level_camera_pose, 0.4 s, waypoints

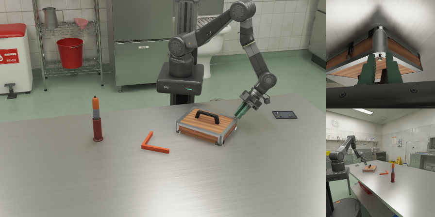R 386 932 1702, -61 76 -22, 37 4 -93, 16. Base. Camera 1005, 1 47 88, 100 -1 0
R596733676439576478537504407016 B500500500

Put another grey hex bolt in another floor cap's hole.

R601729678439576478538504408019
